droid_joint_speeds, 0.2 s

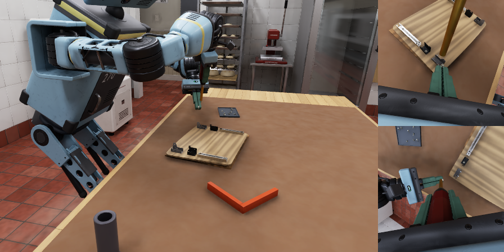R joints 118 25 -72 96 105 -87 43, 485 -16 232, -13 39 -91, 46 -79 -40, 31. L joints 86 45 -68 126 62 -57 9, 455 48 94, 28 -64 -72, -92 -39 0, 2. Torso joints 363. Base. Camera 662 -1072 426, -20 92 -35, 98 22 2

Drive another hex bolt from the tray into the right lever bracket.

[-0.02, -0.01, -0.01, 0.00, 0.01, 0.00, 0.02, 1.00, 0.08, 0.09, 0.03, -0.12, 0.42, 0.10, -0.51, 1.00, 0.000, 0.000, 0.000, 0.00]
